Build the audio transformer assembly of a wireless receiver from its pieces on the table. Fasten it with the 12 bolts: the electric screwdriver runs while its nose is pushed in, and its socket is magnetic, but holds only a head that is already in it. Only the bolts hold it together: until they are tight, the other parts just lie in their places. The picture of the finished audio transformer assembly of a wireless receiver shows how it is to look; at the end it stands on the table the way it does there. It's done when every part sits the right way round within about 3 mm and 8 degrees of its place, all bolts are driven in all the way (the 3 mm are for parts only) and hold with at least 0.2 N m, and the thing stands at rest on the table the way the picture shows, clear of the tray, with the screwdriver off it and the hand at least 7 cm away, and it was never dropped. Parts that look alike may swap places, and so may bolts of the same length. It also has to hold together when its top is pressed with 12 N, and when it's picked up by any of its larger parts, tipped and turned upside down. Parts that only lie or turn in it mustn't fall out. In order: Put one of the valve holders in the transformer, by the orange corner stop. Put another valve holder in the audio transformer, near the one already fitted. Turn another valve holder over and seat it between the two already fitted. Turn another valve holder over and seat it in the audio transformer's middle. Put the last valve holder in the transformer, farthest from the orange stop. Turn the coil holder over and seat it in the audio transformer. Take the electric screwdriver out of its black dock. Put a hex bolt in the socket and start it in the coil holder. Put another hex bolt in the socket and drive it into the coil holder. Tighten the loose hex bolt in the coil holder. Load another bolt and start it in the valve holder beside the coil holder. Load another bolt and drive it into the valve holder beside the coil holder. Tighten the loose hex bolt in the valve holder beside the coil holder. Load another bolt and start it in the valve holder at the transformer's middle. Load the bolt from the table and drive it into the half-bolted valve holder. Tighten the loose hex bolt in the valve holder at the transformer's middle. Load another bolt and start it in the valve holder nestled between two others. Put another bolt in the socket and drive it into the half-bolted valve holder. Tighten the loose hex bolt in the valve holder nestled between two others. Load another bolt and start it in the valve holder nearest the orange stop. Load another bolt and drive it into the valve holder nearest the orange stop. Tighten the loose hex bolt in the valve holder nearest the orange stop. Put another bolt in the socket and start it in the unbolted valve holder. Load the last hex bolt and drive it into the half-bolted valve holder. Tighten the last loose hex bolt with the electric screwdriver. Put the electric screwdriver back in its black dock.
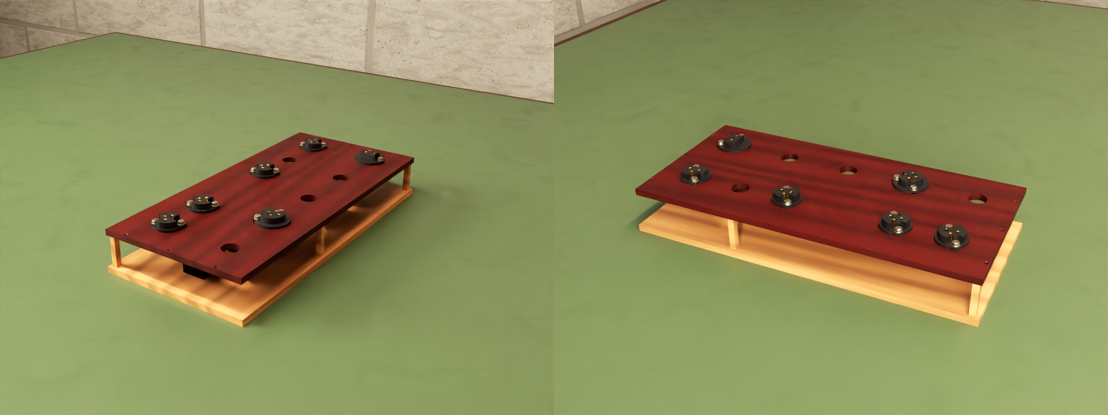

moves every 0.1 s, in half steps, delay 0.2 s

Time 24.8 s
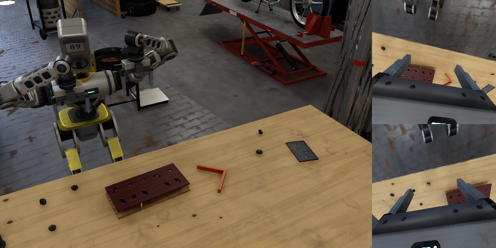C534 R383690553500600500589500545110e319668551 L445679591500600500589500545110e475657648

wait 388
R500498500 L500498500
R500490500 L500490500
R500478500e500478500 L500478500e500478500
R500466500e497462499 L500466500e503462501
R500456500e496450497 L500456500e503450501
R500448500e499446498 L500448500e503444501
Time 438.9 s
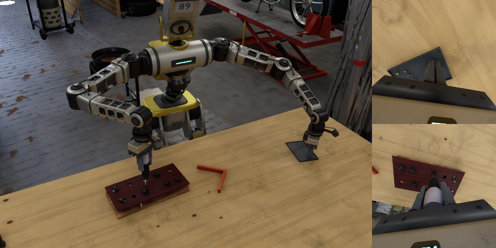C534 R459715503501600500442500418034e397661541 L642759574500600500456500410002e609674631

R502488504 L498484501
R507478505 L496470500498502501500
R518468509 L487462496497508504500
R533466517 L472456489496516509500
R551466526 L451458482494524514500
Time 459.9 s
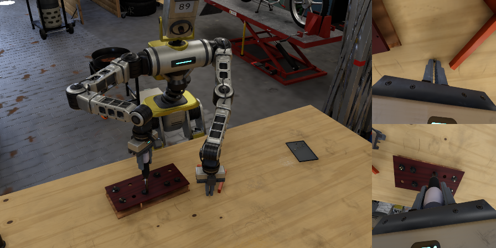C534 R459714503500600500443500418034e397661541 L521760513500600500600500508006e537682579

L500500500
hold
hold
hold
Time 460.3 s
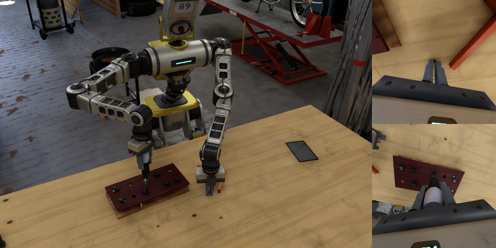C534 R459714503500600500442500418034e397661541 L521760513500600500600500508006e537682579

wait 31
L498500501500500500494
hold
L500500500
hold
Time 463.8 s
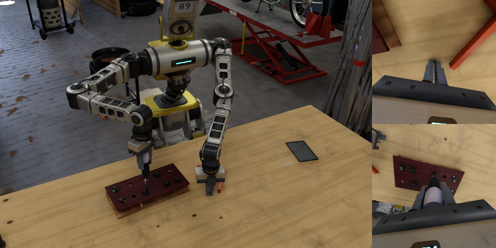C534 R459714503500600500442500418034e397661541 L521760513500600500600500508002e537682579

L500498500
R500504500 L498494501
R498508501 L498488501
R498512501 L500476500498498501500
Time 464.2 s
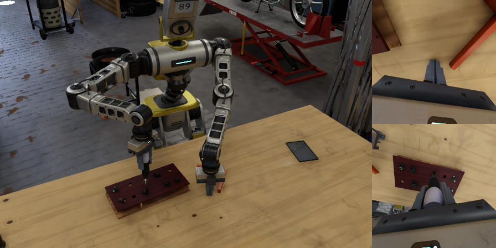C534 R459714503500600500442500418034e397661541 L521760513500600500600500508002e536682579

R500514500 L501464502497494504500
L501460506497488508500
L500460509496480515500
L498468510495472521500
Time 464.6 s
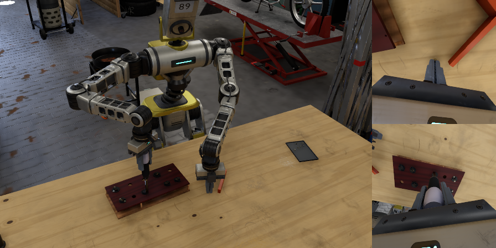C534 R459715503500600500442500418034e397661541 L521755513500600499599500510002e544679579

L494476510494464528500
L492486511496458531500
L494492510496456533500
R499508503 L495492512499458534500
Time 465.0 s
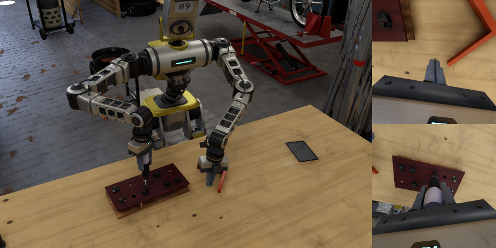C534 R459715503500600500442500418034e397661541 L520748515486599493594516530002e560678581

L496490513500458536500
L496490513504458538500
L496490513506460539500
R500504500500498500500 L496490515508462538500
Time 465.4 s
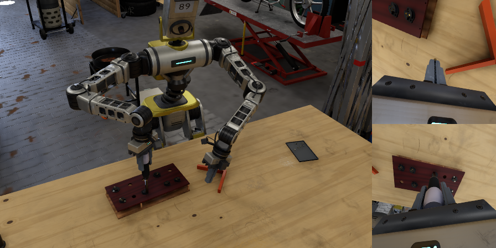C534 R459715503500600500443500418034e397661541 L519746517465592483573538557002e573682588

R500500500500496500500 L496488515508464538500
R498496501500492500500 L496486515512466541500
R498492501499490498500 L496486513514466542500
R498486501 L496486513514468542500
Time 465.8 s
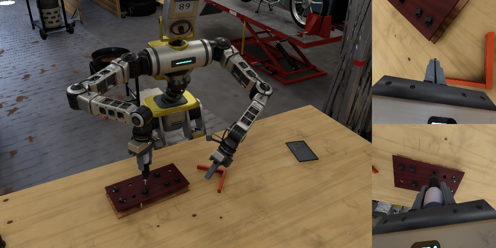C534 R459714503500600500444500417034e397661540 L518744520446580475539551577002e581688597

R498478501500498500500 L496486513515470544500
R501474502 L496486513518472545500
R501474502 L496486513520476544500
R500474500500504500500 L496486513521478546500
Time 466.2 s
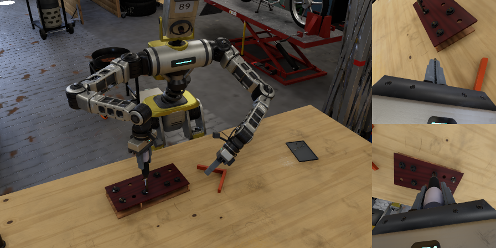C534 R459712503501600500448500415034e397661541 L517741523430563467503548588002e586695606

R500476500500508500500 L498486514523480546500
R500482500500508500500 L498486514523482546500
R500490500500506500500 L496486515522484545500
R500494500500504500500 L498488514522488538500
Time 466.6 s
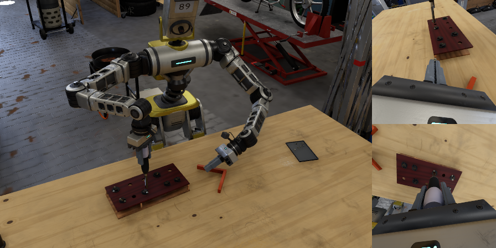C534 R459707503501600500445500416034e397659540 L517738526418542462473529592002e586703614

L499490512517492529500
L499494507511496521500
L497496504507498514500
hold
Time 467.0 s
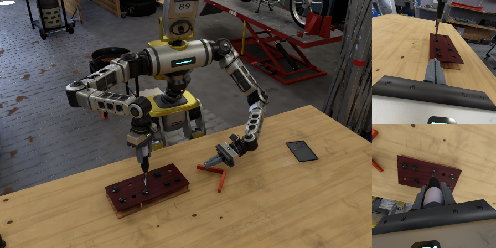C534 R459706503501600500443500418034e397659540 L516735529412524459459505591002e584709620

hold
hold
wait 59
R504498503
R513496507
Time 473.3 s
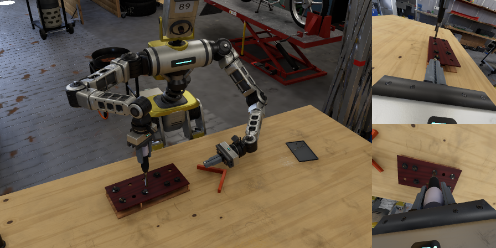C534 R459706503501600500443500418034e397659540 L516735529411519459458499591002e583710620

R524492512
R538488519
R554484527
R572480536
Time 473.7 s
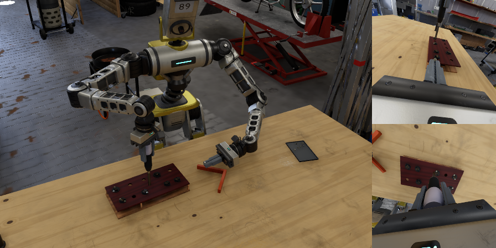C534 R463705505500600500443500418034e399659539 L516735529411519459458499591002e583710620

R581476542
R584476543
R582478544e564484477
R581478545
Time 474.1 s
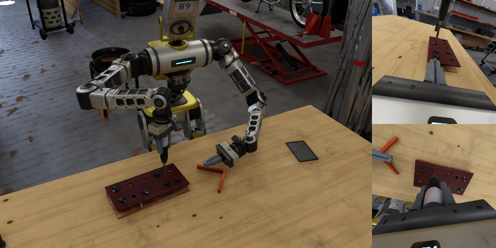C534 R479701513500600500443500418034e409658534 L516735529411519459458499591002e583710620

R581474546
R583474545
R579478541
R570484537
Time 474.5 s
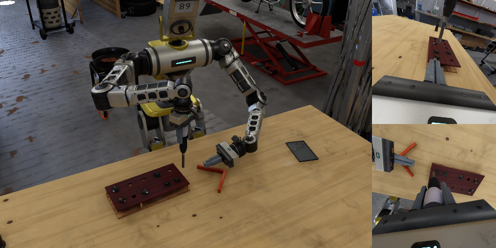C534 R497697522500600500443500418034e424655530 L516735529411519459458499591002e582710620

R559492533
R545496527
R530500519
R517502512
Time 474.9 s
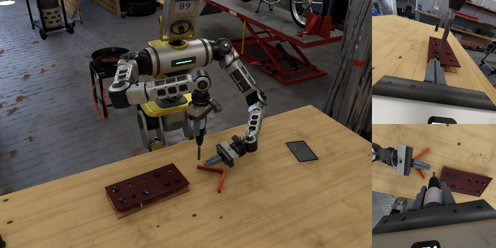C534 R512694529500600500443500418034e439653529 L516734529411519459458499591002e582709621

R507504505
L499500503
hold
hold
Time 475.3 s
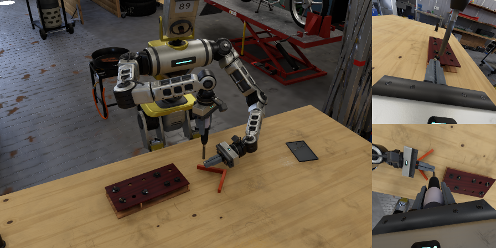C534 R515694531500600500443500418034e444653529 L516735529411519459458499591002e582709620

hold
hold
R499496503
hold
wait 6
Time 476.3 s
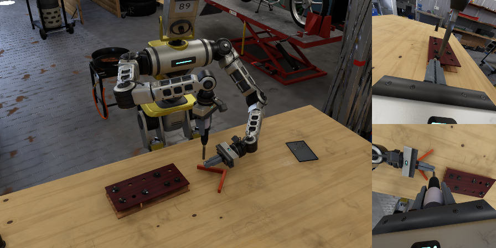C534 R515695531500600500443500418034e444653529 L516735529411519459458499591002e582710620

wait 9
L499494503
L496490506
L493486508
L491484509
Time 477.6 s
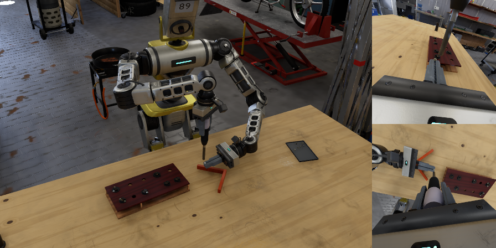C534 R515695531500600500443500418034e444653529 L516735529411519459458499591002e582710620

L491482509
L496480506
L499478503
L499476503
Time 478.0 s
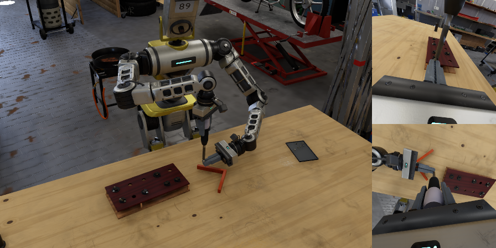C534 R515695531500600500443500418034e444653529 L515733530411519459458499591002e583709621

L499476503
L498478501
L498482501
R497500504
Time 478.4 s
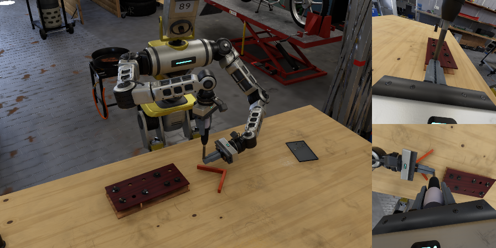C534 R515694531501600500443500418034e444653529 L515731531411520459458499591002e585708622

L498490501
L498496501
L498498501
hold
